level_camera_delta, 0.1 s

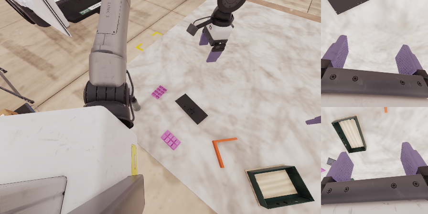R 413 265 32, -1 100 0, -13 0 99, 94. L 196 300 399, 0 100 -1, -12 1 99, 94. Base. Camera 1382, 0 91 42, 100 0 0

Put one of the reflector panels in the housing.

R500500500500500500500 L500500500500500500500 B497496568
